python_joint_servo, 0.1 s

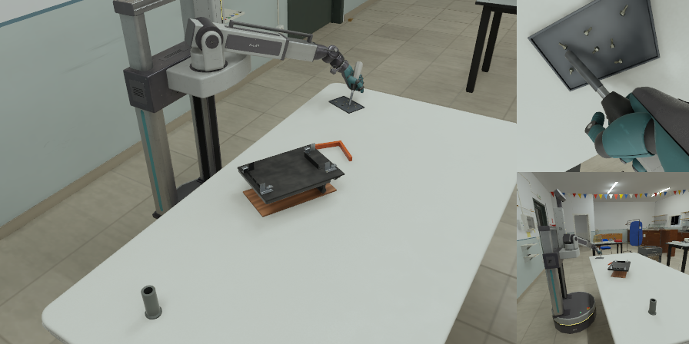R joints -56 72 132 -43 -39 -96, 549 524 83, 98 12 -15, -17 27 -95, 0, tips 37 65 101, 19 31 73, 5 29 74, -8 26 69, -21 27 69. Torso joints 675. Base. Camera 1379 -1503 1103, -49 66 -57, 82 56 -4
arm.servo_j([-0.983, 1.253, 0.132, -0.742, -0.687, -1.669])
arm.gripper.move(0.000)
arm.move_thumb(0.037, 0.065, 0.101)
arm.move_index(0.019, 0.031, 0.073)
arm.move_middle(0.005, 0.029, 0.074)
arm.move_ring(-0.008, 0.026, 0.069)
arm.move_little(-0.021, 0.027, 0.069)
torso.move(0.675)
base.move(0.000, 0.000, 0.000)

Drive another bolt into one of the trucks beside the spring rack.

arm.servo_j([-0.979, 1.254, 0.131, -0.714, -0.685, -1.686])
arm.move_thumb(0.034, 0.072, 0.098)
arm.move_index(0.019, 0.030, 0.064)
arm.move_middle(0.006, 0.029, 0.072)
arm.move_ring(-0.008, 0.029, 0.051)
arm.move_little(-0.017, 0.028, 0.053)
